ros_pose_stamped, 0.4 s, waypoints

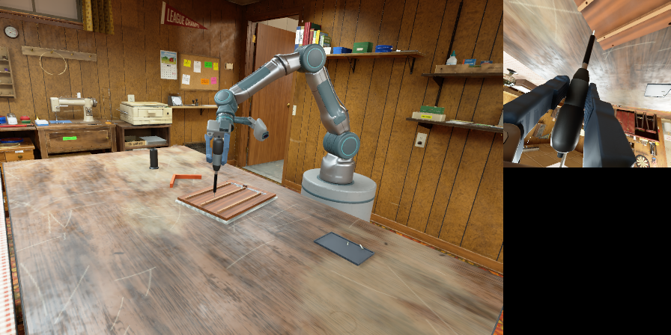R 650 -67 960, 44 54 -72, -80 59 -4, 30. Base. Camera 1193 682 1213, -64 -71 -28, -75 66 7
pose: {position: {x: 0.6505, y: -0.0675, z: 0.9603}, orientation: {x: -0.425, y: 0.823, z: 0.153, w: 0.343}}
gripper: {position: 0.0301}
base: {forward: 0.0000, left: 0.0000, turn_left: 0.000}

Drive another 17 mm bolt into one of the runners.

pose: {position: {x: 0.6639, y: -0.1112, z: 0.9470}, orientation: {x: -0.369, y: 0.839, z: 0.161, w: 0.366}}
gripper: {position: 0.0214}
base: {forward: 0.0000, left: 0.0006, turn_left: 0.000}
